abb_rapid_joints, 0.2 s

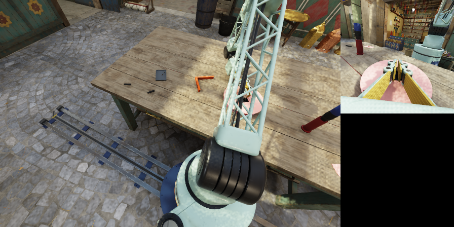R joints 50 62 93 -24 102 -10, 271 -495 74, -89 42 -18, 43 90 0, 5. Torso joints 6. Base. Camera 41 174 664, 48 -29 -83, -51 -86 0
MoveAbsJ [49.8,61.7,93.0,-24.2,102.1,-10.3], vmax, fine, tool0;
g_MoveTo 4.5;
Set_torso [6.2];
Set_base [0.0,0.0,0.0];

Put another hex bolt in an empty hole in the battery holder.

MoveAbsJ [49.8,62.1,93.1,-24.2,101.7,-10.1], vmax, fine, tool0;
g_MoveTo 0.3;
